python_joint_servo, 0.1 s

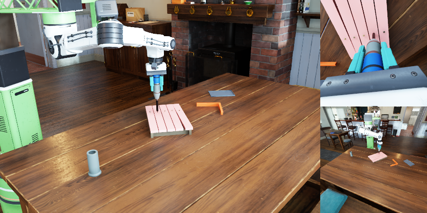R joints 25 103 -102 108 -81 75 139, 702 199 168, 0 0 -100, -85 -52 0, 35. Torso joints 353. Base. Camera 1329 -1084 625, -40 84 -36, 91 42 -3
arm.servo_j([0.434, 1.797, -1.776, 1.878, -1.414, 1.311, 2.422])
arm.gripper.move(0.035)
torso.move(0.353)
base.move(0.000, 0.000, 0.000)

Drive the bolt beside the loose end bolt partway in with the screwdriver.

arm.servo_j([0.437, 1.791, -1.781, 1.882, -1.422, 1.302, 2.425])
arm.gripper.move(0.000)
